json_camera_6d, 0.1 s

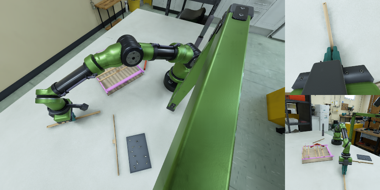R -370 121 498, -25 53 81, -31 -83 45, 7. Camera 528, 0 -47 -88
{"arm": {"position": [-0.370, 0.121, 0.498], "rotation": [-0.917, 0.141, -0.374, -0.313, -0.835, 0.453], "gripper": 0.007}}

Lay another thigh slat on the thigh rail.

{"arm": {"position": [-0.349, 0.092, 0.485], "rotation": [-0.909, 0.159, -0.385, -0.335, -0.828, 0.450], "gripper": 0.000}}
